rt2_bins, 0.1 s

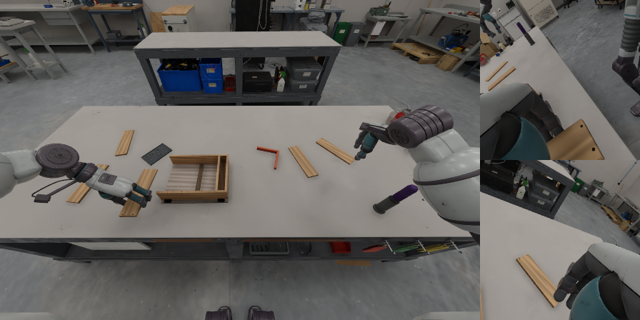R 617 -478 239, 5 -2 -100, 88 -47 5, 43, tips 21 27 153, 30 89 155, 5 90 154. L 447 405 132, 0 -1 -100, 0 100 -1, 56, tips 21 -18 153, 30 -95 154, 6 -95 155. Base. Head 0 50. Camera 179 0 705, 64 0 -77, 0 -100 0

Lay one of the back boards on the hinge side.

0 128 128 128 128 128 128 164 128 128 128 128 128 128 128 128 128 130 124 129 128 128 128 166 128 128 128 128 128 128 128 128 128 128 128 128 128 128
